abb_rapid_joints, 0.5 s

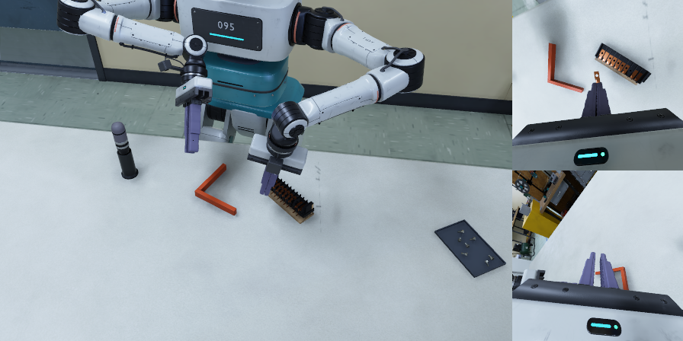R joints 107 18 -104 131 -136 81 -18, 454 23 173, 75 25 -61, -33 -66 -67, 12. L joints 103 53 -105 101 -72 77 -128, 450 218 88, -7 -21 -97, -13 97 -20, 0. Torso joints 269. Base. Camera 1229 467 961, -67 -24 -70, -33 94 0
T_ROB_R: MoveAbsJ [107.1,18.4,-104.2,131.1,-136.1,80.6,-17.5], vmax, fine, tool0;
T_ROB_R: g_MoveTo 11.9;
T_ROB_L: MoveAbsJ [102.6,53.0,-105.5,101.0,-71.7,77.4,-128.0], vmax, fine, tool0;
T_ROB_L: g_MoveTo 0.1;
Set_torso [268.8];
Set_base [0.0,0.0,0.0];

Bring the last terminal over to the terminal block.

T_ROB_R: MoveAbsJ [106.9,18.3,-104.5,131.1,-136.6,80.6,-17.4], vmax, fine, tool0;
T_ROB_L: MoveAbsJ [103.5,55.7,-107.3,106.7,-83.2,81.2,-157.2], vmax, fine, tool0;
T_ROB_L: g_MoveTo 0.2;
Set_torso [271.0];
